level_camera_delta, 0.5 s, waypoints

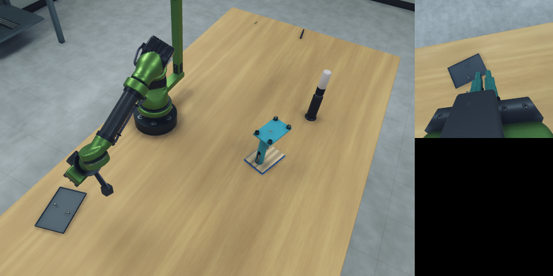R -346 822 593, -47 82 33, 50 -6 86, 10. Camera 1724, 3 74 68, 100 -4 0

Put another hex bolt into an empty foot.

R404583486484528490500
